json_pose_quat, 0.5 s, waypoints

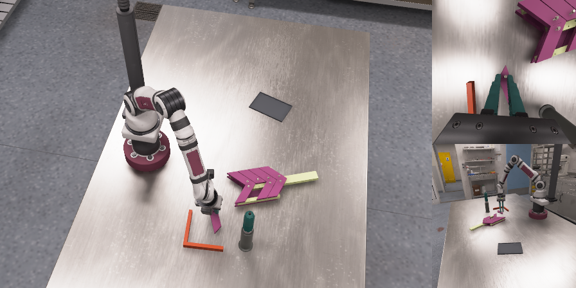R 290 -204 25, 7 27 -96, 100 -3 6, 14. Camera 445 -1022 1514, -11 59 -80, 98 19 1
{"arm": {"position": [0.290, -0.204, 0.025], "rotation": [0.074, -0.708, -0.691, -0.123], "gripper": 0.014}}

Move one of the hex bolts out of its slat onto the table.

{"arm": {"position": [0.292, -0.203, 0.023], "rotation": [0.002, -0.660, -0.751, -0.005]}}
